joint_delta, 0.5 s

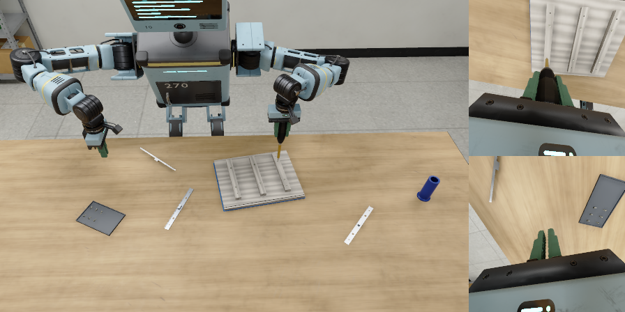R joints 147 65 -119 125 -83 81 -32, 416 -304 913, 0 0 -100, 100 -2 0, 7. L joints 100 77 -58 131 95 -103 53, 375 351 949, 0 1 -100, -1 -100 -1, 29. Torso joints 372. Base. Camera 1349 127 1871, -68 3 -73, 5 100 0

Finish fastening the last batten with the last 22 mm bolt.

R500499500500500500500502 L495500497501494505500471 B500500500
